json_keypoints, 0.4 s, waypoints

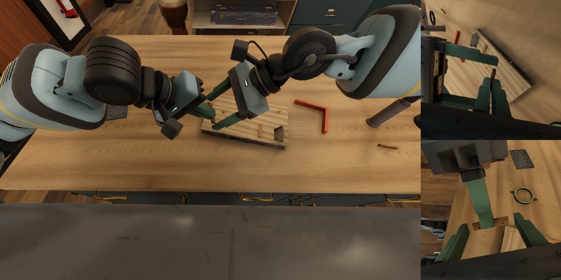R 457 -7 190, 1 72 -70, 96 19 20, 76. L 450 7 190, 27 -65 -71, -1 73 -68, 5. Base. Camera 201 1 474, 51 1 -86, 1 -100 0
{"right": {"points": [456.4, -93.2, 273.9, 410.9, -16.3, 180.5, 503.3, 2.0, 200.1]}, "left": {"points": [417.4, 85.2, 275.0, 449.5, 16.2, 181.5, 449.8, -1.9, 198.2]}, "base": [0.0, 0.0, 0.000]}

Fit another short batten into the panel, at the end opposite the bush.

{"right": {"points": [456.0, -92.2, 274.0, 429.7, -11.5, 184.7, 483.7, -0.8, 196.2]}, "left": {"points": [417.3, 85.4, 275.1, 449.5, 14.6, 183.2, 449.7, 0.0, 196.7]}}
